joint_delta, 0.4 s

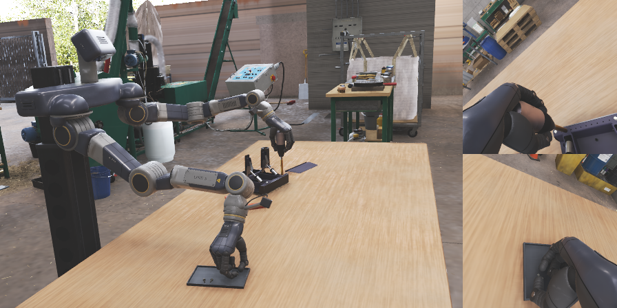R joints 11 67 1 20 -34 -86 112, 649 -426 2, 21 -1 -98, -44 -89 -9, 3, tips 18 34 106, 18 60 108, 6 44 74, -10 40 66, -21 39 59. L joints 46 83 -71 57 75 -66 -1, 670 338 162, -2 1 -100, -98 18 2, 27, tips 15 -24 124, 24 -66 125, 6 -66 125, -10 -40 62, -21 -39 56. Torso joints 488. Base. Camera 914 -1442 580, -24 94 -23, 97 23 -6

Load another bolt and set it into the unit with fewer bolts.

R500499500492500508505499t500501500i500500500m500500500r500500500l500500500 L500525521501508476502485t502480494i499508498m500509497r500499496l500500497 B500500500
